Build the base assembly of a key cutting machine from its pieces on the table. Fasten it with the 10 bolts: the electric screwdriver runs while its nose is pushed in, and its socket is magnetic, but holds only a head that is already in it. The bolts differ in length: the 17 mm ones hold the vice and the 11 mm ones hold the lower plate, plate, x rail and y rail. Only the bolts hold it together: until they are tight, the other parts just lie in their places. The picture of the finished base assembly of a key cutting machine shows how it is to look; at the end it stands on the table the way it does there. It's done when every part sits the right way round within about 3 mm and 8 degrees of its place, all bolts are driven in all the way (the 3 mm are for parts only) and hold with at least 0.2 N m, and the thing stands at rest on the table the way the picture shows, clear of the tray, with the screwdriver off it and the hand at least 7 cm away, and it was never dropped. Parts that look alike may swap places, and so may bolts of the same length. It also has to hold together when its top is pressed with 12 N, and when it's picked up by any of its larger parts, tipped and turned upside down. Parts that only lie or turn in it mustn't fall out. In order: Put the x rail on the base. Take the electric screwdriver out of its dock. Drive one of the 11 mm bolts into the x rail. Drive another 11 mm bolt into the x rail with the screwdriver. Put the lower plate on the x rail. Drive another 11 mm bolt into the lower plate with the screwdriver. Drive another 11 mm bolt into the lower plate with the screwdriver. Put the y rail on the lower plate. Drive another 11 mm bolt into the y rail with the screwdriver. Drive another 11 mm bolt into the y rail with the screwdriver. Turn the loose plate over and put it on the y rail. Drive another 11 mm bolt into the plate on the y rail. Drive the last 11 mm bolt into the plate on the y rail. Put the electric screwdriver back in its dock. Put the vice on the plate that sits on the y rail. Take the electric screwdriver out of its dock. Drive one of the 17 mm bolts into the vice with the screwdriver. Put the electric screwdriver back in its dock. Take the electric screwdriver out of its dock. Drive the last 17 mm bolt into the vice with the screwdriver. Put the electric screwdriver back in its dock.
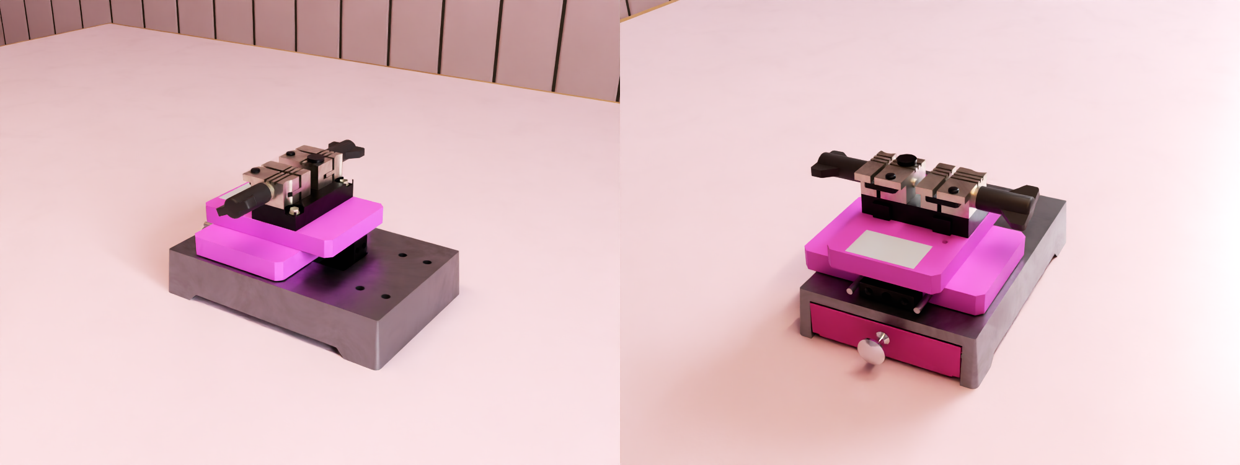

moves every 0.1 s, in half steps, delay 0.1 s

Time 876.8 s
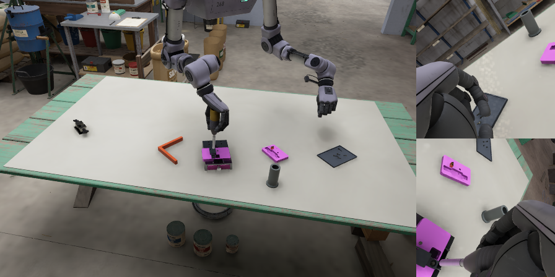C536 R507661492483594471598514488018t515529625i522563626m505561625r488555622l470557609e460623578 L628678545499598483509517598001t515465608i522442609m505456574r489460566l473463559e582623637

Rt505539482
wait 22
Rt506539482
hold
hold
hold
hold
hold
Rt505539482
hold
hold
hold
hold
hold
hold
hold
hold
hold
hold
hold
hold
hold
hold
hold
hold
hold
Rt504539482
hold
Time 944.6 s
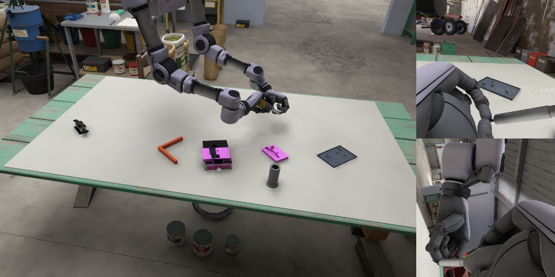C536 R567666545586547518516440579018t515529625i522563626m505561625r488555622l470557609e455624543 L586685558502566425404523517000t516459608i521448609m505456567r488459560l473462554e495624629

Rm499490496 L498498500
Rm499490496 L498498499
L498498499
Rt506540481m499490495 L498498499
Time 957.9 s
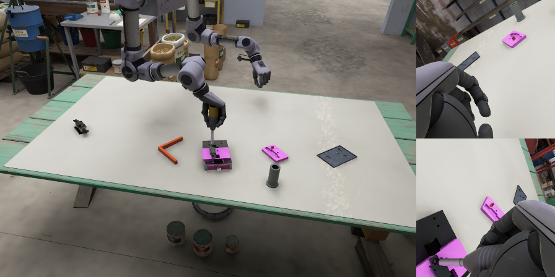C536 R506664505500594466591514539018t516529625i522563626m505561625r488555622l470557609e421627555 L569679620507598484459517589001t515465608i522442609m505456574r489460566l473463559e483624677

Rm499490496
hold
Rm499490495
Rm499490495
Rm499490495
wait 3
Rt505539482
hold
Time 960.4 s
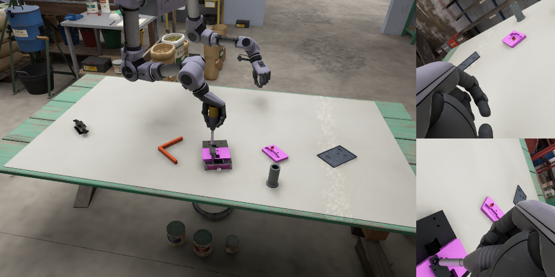C536 R506664505500594466591514539018t515529625i522563626m505561625r488555622l470557609e421627555 L569679620507598484459517589001t515465608i522442609m505456574r489460566l473463559e483624677

Rm499490495
Rm499490495
hold
hold
hold
hold
Rt505539482
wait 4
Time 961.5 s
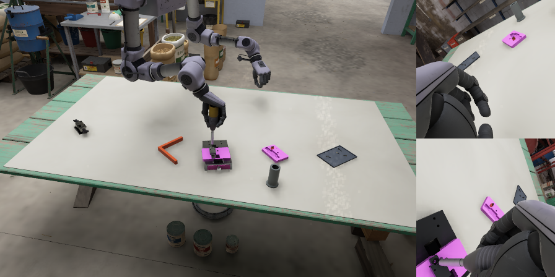C536 R506664505500594466591514539018t515529625i522563626m505561625r488555622l470557609e421627555 L569679620507598484459517589001t515465608i522442609m505456574r489460566l473463559e483624677

hold
hold
hold
hold
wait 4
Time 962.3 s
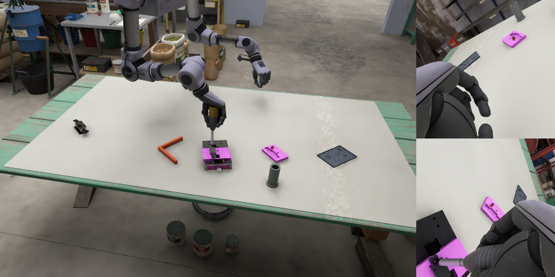C536 R506664505500594466591514539018t515529625i522563626m505561625r488555622l470557609e421627555 L569679620507598484459517589001t515465608i522442609m505456574r489460566l473463559e483624677

hold
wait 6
Rt506539482
Rm499490496
R502502500m499490496
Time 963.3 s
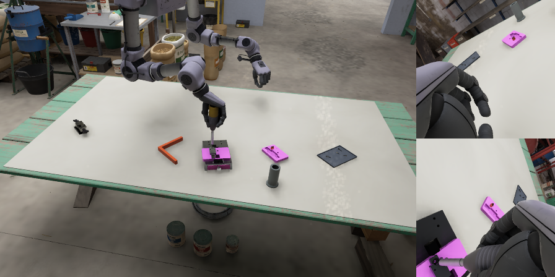C536 R506664505500594466591514539018t516529625i522563626m505561625r488555622l470557609e421627555 L569679620507598484459517589001t515465608i522442609m505456574r489460566l473463559e483624677

R502506501m499490496
R500510502500500498500m499490495
R499510502m499490495
R498508500m499490495
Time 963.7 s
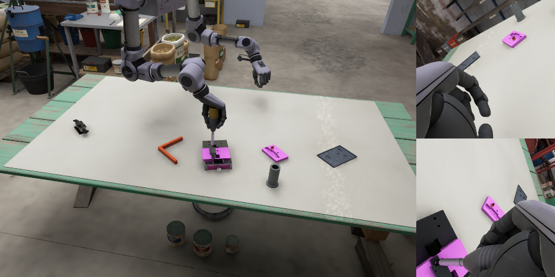C536 R506666505501594465591514539018t516529625i522563626m505561625r488555622l470557609e421627556 L569679620507598484459517589001t515465608i522442609m505456574r489460566l473463559e483624677

hold
hold
Rt505539482
hold
hold
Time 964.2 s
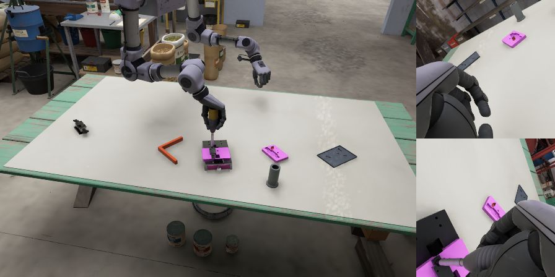C536 R506667505501594465591514539018t516529625i522563626m505561625r488555622l470557609e420627556 L569679620507598484459517589001t515465608i522442609m505456574r489460566l473463559e483624677

hold
hold
R502500500
R501500498
R501502498t504539482
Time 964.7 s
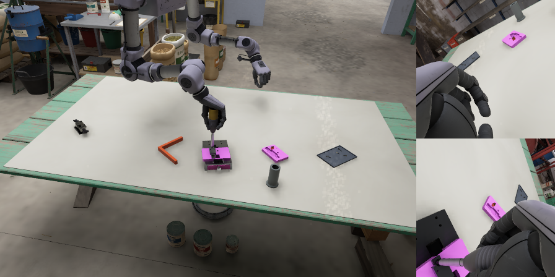C536 R506667505501594465591514539018t516529625i522563626m505561625r488555622l470557609e420627556 L569679620507598484459517589001t515465608i522442609m505456574r489460566l473463559e483624677

R500506500
R500508500
R500508500m499490495
R500508500m499490495
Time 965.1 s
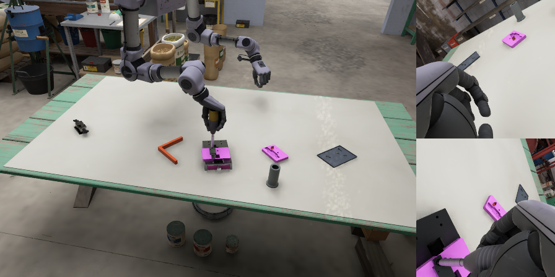C536 R506669505501594466591514539018t515529625i522563626m505561625r488555622l470557609e420627555 L569679620507598484459517589001t515465608i522442609m505456574r489460566l473463559e483624677

R500506500m499490495
R500498500
Rm499490496
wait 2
Rm499490495
Rm499490495
Rm499490495
Rm499490495
Rm499490495
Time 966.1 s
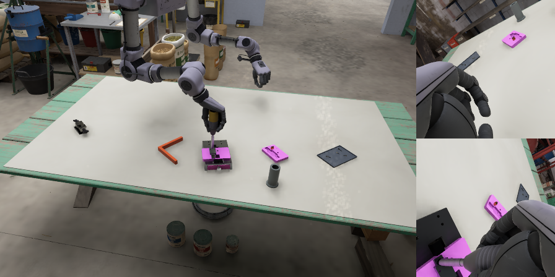C536 R506670505501594465591514539018t515529625i522563626m505561625r488555622l470557609e420627555 L569679620507598484459517589001t515465608i522442609m505456574r489460566l473463559e483624677

R500502500m499490495
R500506500m499490495
R500508500m499490495
R500510502t505540482m499490496
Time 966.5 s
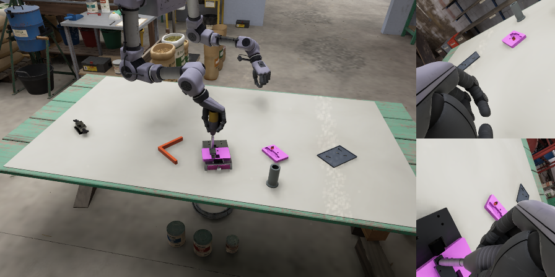C536 R506670505501594465591514539018t515529625i522563626m505561625r488555622l470557609e420627555 L569679620507598484459517589001t515465608i522442609m505456574r489460566l473463559e483624677

R499508502m499490496
hold
R498508500m499490495
R498508500500502500500t506540481m499490495
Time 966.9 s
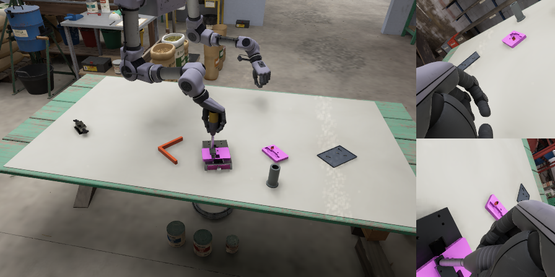C536 R506671505501594465591514539018t515529625i522563626m505561625r488555622l470557609e420627556 L569679620507598484459518589001t515465608i522442609m505456574r489460566l473463559e483624677

Rm499490495
R499508502
Rm499490496
Rm499491496
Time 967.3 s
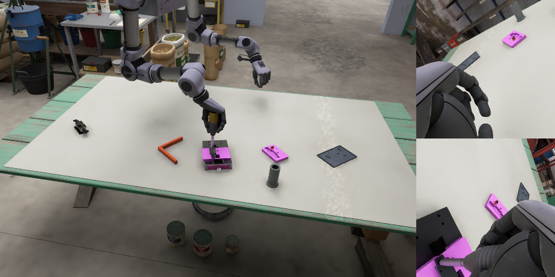C536 R506671505500594465592514538018t515529625i522563626m505561625r488555622l470557609e420627556 L569679620507598484459518589001t515465608i522442609m505456574r489460566l473463559e483624677

R499508502m499491496
Rm499490495
R498510500500502500500m499490495
hold
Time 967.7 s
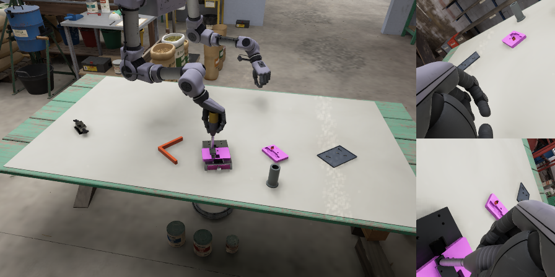C536 R506671505500594465592514538018t515529625i522563626m505561625r488555622l470557609e420627556 L569679620507598484459518589001t515465608i522442609m505456574r489460566l473463559e483624677

Rm499491496
Rm499491496
Rm499490496
Rm499490496
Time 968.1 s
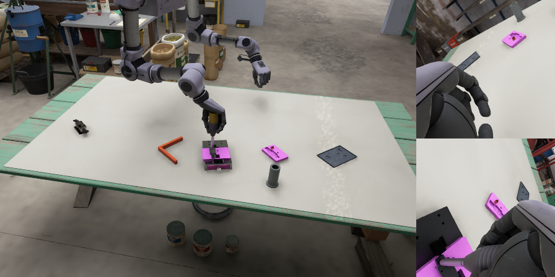C536 R506671505500594465592514537018t515529625i522563626m505561625r488555622l470557609e420627556 L569679620507598484459518589001t515465608i522442609m505456574r489460566l473463559e483624677

Rm499490496
Rm499490495
Rm499490495
Rm499490495
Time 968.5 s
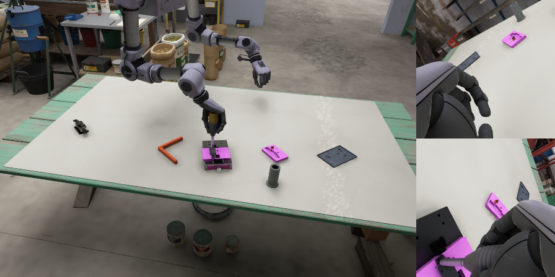C536 R506672505500594465592514537018t515529625i522563626m505561625r488555622l470557609e420627556 L569679620507598484459518589001t515465608i522442609m505456574r489460566l473463559e483624677

Rm499490496
Rm499491496
R497508503m499491496
Rm499490495
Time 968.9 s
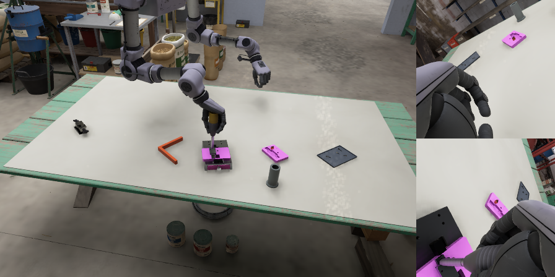C536 R506672505500594465592514537018t515529625i522563626m505561625r488555622l470557609e420627556 L569679620507598484459518589001t515465608i522442609m505456574r489460566l473463559e483624677

R497508503500502500500m499490495
Rm499490495
R497510503m499490496
Rm499490496
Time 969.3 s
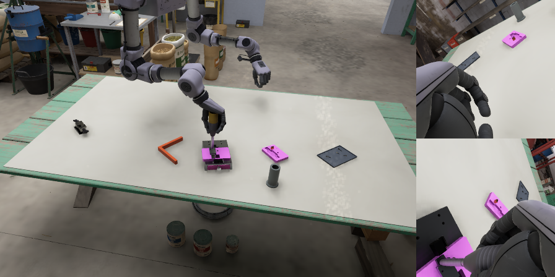C536 R506672505500594465592513536018t515529625i522563626m505561625r488555622l470557609e420627557 L569679620507598484459518589001t515465608i522442609m505456574r489460566l473463559e483624677

Rm499490496
Rm499490495
Rm499490495
R499510502500502502500m499490495
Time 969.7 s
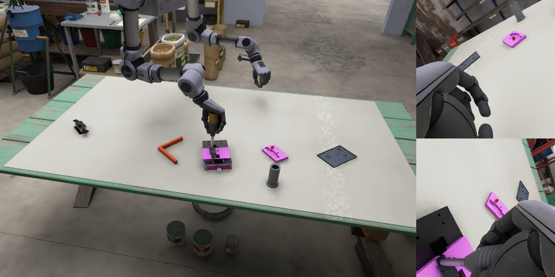C536 R506672505500594465592513536018t515529625i522563626m505561625r488555622l470557609e420627557 L569679620507598484459518589001t515465608i522442609m505456574r489460566l473463559e483624677

Rm499490496
Rt507539482m499490496
hold
Rm499490495
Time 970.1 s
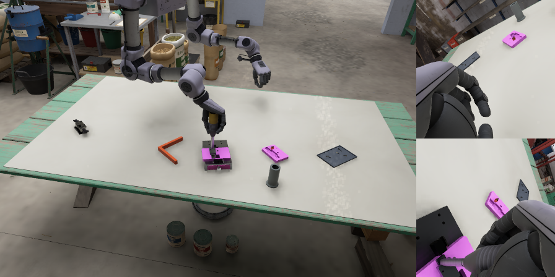C536 R506672505499594465593514535018t515529625i522563626m505561625r488555622l470557609e420627557 L569679620507598484459518589001t515465608i522442609m505456574r489460566l473463559e483624677

R497510503t505540481m499491495
Rt507540481m499490495
R500498500500500500500m499489495
hold
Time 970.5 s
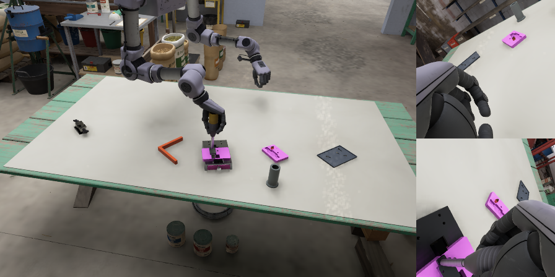C536 R506672505500594465592514536018t514529625i522563626m505561625r488555622l470557609e420627557 L569679620507598484459518589001t515465608i522442609m505456574r489460566l473463559e483624677

Rm499490496
Rm499490496
Rm499490496
hold
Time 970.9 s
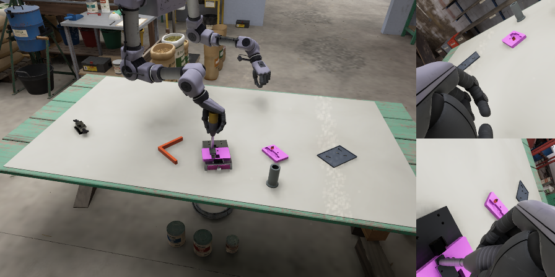C536 R506672505500594465592514536018t515529625i522563626m505561625r488555622l470557609e420627557 L569679620507598484459518589001t515465608i522442609m505456574r489460566l473463559e483624677

Rm499490495
R500502502t506533487i499479492m499493497
R500500502t505525492i499483494m499495498
R498500500t503518495i499487496m499497499
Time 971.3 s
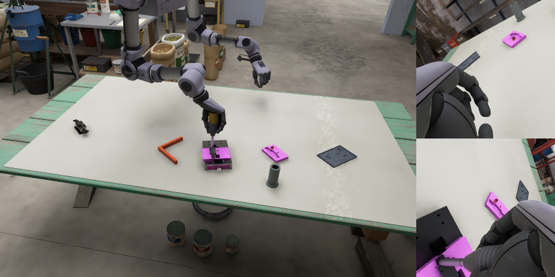C536 R506671505500594465592514536018t516529625i522563626m505561625r488555622l470557609e420627557 L569679620507598484459518589001t515465608i522442609m505456574r489460566l473463559e483624677

Rt501514496i500489497m500498499
R500504500t500507499i500495499m500499500
Rt500501500i500499500m500499500
Rt501500500i500500499m500500499r500501500l500501500
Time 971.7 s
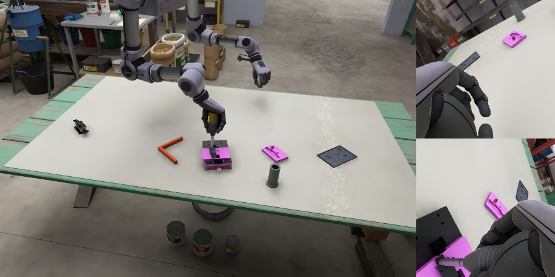C536 R506671505500594465592514536020t516528625i522564626m505561625r488555622l470557609e420627557 L569679620507598484459518589001t515465608i522442609m505456574r489460566l473463559e483624677

R498502500t500500499i500501499m500501499
Ri500501500r500502500l500502500
Rt500500499i500501500m500502500r500502500l499502500
Rt500496500i500505500m500506500r499506500l499506500
Rt500494499i501506499m500508500r499509500l498507500
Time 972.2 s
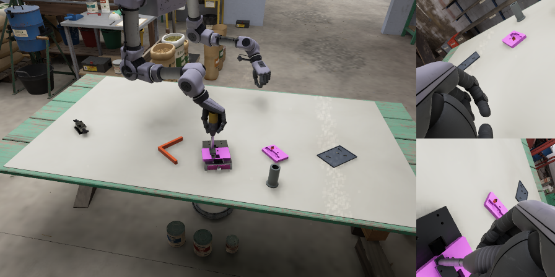C536 R506671505500594465592513536024t516525625i522566626m505563625r488557622l470559609e420627557 L569679620507598484459518589001t515465608i522442609m505456574r489460566l473463559e483624677

Rt499492500i501508500m500510501r499514500l497513500
Rt499496500r499512500l498512500
Rt499499500m500503500
hold
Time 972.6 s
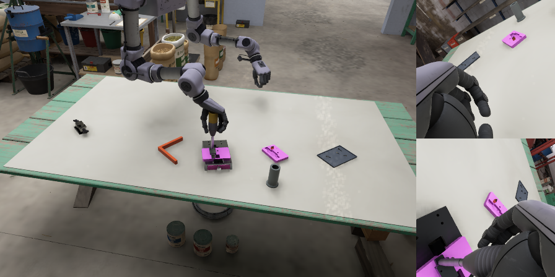C536 R506671505500594465592513536040t515518624i523574626m505573626r487571622l467571609e420627557 L569679620507598484459518589001t515465608i522442609m505456574r489460566l473463559e483624677

R499502502t500501500i500500499
R499500502t500501500
R500498502502500501500
R500498500505500503500
